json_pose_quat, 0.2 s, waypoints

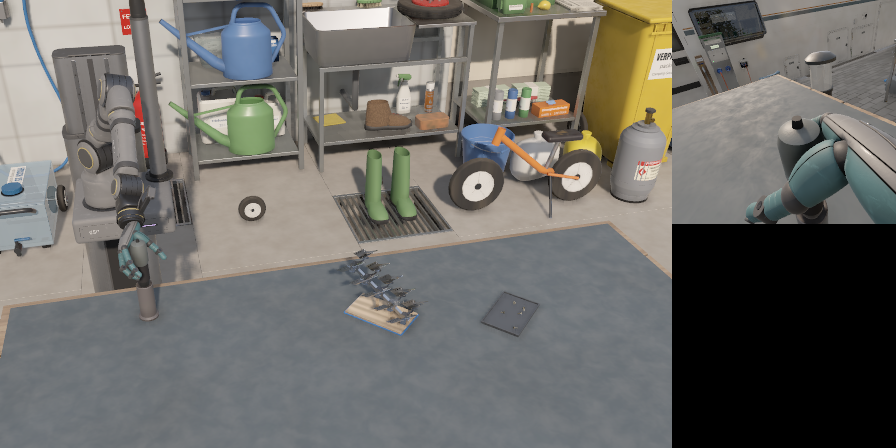R 638 116 918, 57 57 -59, 67 -74 -7, 68, tips 13 -1 105, 18 79 106, 3 80 105. Base. Camera 2039 172 1843, -82 23 -52, 26 97 1
{"arm": {"position": [0.638, 0.116, 0.918], "rotation": [0.190, -0.838, -0.305, -0.410], "gripper": 0.068, "thumb": [0.013, -0.001, 0.105], "index": [0.018, 0.079, 0.106], "middle": [0.003, 0.080, 0.105]}, "base": [0.000, 0.000, 0.000]}

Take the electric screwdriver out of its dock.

{"arm": {"gripper": 0.062, "thumb": [0.013, 0.002, 0.105], "index": [0.018, 0.075, 0.106], "middle": [0.003, 0.075, 0.105]}}
